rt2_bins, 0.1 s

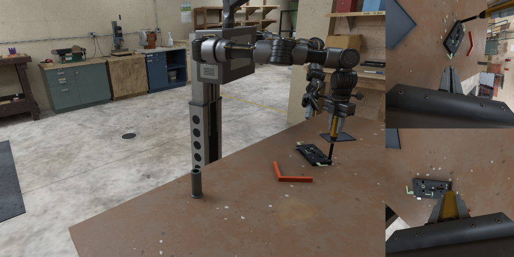R 670 -142 172, 1 2 -100, 88 -47 0, 28. L 492 94 117, 15 -80 -58, -29 -60 75, 3. Base. Camera 857 -1283 624, -60 70 -39, 77 63 -5

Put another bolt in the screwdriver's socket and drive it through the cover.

0 124 131 134 128 128 128 255 123 125 131 124 98 112 255 128 128 128
